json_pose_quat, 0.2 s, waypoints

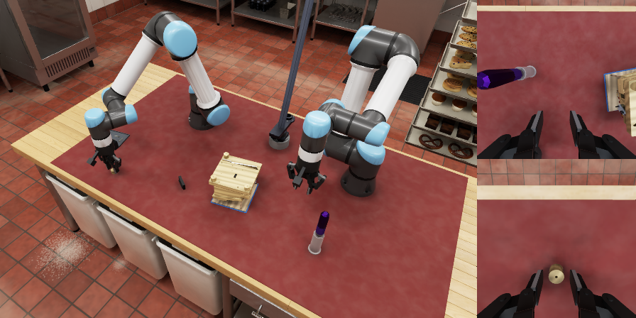R 579 -543 37, -1 0 -100, 0 -100 0, 40. L 415 275 241, 1 0 -100, 0 -100 0, 40. Camera 1221 484 1143, -62 -36 -70, -52 86 2
{"right": {"position": [0.579, -0.543, 0.037], "rotation": [0.001, -1.000, -0.001, 0.004], "gripper": 0.040}, "left": {"position": [0.415, 0.275, 0.241], "rotation": [0.001, -1.000, -0.002, -0.004], "gripper": 0.040}}

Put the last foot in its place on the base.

{"right": {"position": [0.579, -0.543, 0.032]}}
